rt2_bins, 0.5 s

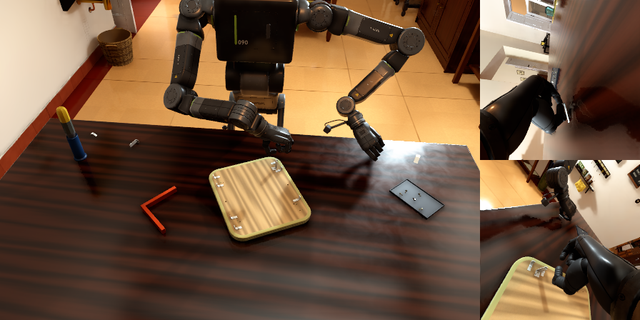R 403 114 106, 5 13 -99, -31 94 11, 6, tips 17 32 107, 18 62 108, 7 44 74, -10 40 66, -22 40 59. L 293 477 12, 11 63 -77, -97 -11 -22, 0, tips 17 -39 106, 19 -50 108, 7 -45 63, -10 -43 56, -22 -42 51. Base. Camera 1337 80 943, -73 -8 -68, -10 100 -1

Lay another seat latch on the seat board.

0 128 128 128 128 128 128 240 128 128 128 128 128 128 128 128 128 128 128 128 128 128 128 127 127 131 83 118 185 255 128 128 128 128 128 128 128 128 128 128 128 128 128 128 128 128 128 128
